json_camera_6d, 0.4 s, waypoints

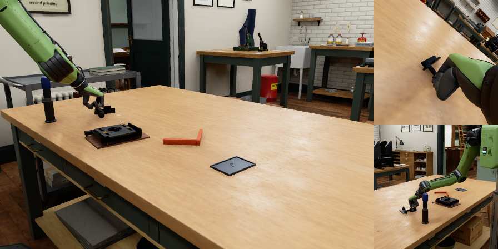R -426 -58 1461, 1 96 29, 75 -20 63, 0, tips 21 44 80, 17 49 125, 7 44 74, -10 40 66. Base. Camera 389, -1 -96 -29
{"arm": {"position": [-0.426, -0.058, 1.461], "rotation": [-0.658, -0.215, 0.722, 0.753, -0.201, 0.627], "gripper": 0.000, "thumb": [0.021, 0.044, 0.080], "index": [0.017, 0.049, 0.125], "middle": [0.007, 0.044, 0.074], "ring": [-0.010, 0.040, 0.066]}, "base": [0.000, 0.000, 0.000]}

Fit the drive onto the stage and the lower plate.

{"arm": {"position": [-0.428, -0.058, 1.461], "rotation": [-0.659, -0.215, 0.721, 0.752, -0.199, 0.628], "gripper": 0.000, "thumb": [0.021, 0.044, 0.080], "index": [0.017, 0.048, 0.125], "middle": [0.007, 0.044, 0.073], "ring": [-0.010, 0.040, 0.066]}, "base": [0.000, 0.000, 0.000]}
